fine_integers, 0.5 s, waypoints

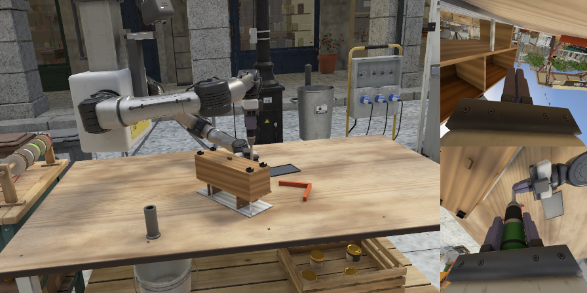R 505 55 273, 0 -1 -100, -16 99 -1, 33. L 502 65 86, 30 -94 -18, 95 30 0, 2. Base. Camera 564 -1317 629, -13 94 -30, 99 11 -6
50499,5454,27273,2572,-31310,145,3317,50191,6464,8580,10883,14853,-9115,163,0,0,0

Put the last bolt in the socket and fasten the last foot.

50481,5446,27673,2574,-31316,155,50,50150,6742,8588,10880,14851,-9118,963,9,-54,-1
